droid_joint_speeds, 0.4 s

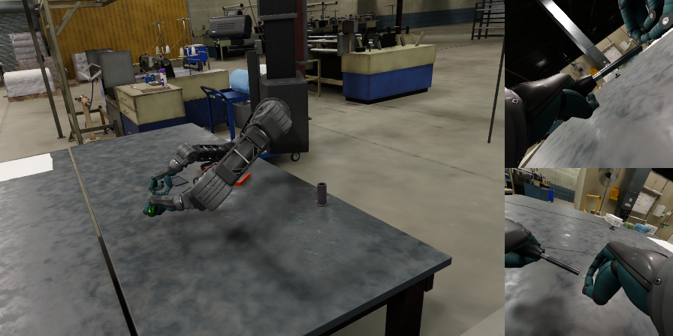R joints 27 18 -50 103 10 -59 54, 544 42 104, 14 36 -92, 97 14 20, 0, tips 18 39 106, 19 52 108, 7 44 65, -10 42 58. L joints 56 49 -102 112 -33 -78 105, 554 201 86, 68 18 -72, -73 2 -68, 0, tips 35 -64 103, 20 -38 68, 5 -37 67, -9 -34 61. Torso joints 342. Base. Camera 30 1483 772, 7 -93 -36, -100 -4 -8

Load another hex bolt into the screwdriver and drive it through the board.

[0.01, 0.00, 0.00, -0.01, 0.03, 0.03, -0.02, 1.00, 0.001, 0.003, -0.002, -0.001, -0.001, -0.003, 0.000, 0.000, -0.003, 0.000, 0.000, 0.000, 0.00, 0.00, 0.00, 0.00, 0.00, 0.00, 0.00, 1.00, 0.000, 0.000, 0.000, -0.003, 0.000, 0.002, 0.002, -0.002, 0.001, -0.001, -0.002, 0.002, 0.000, 0.000, 0.000, 0.000]
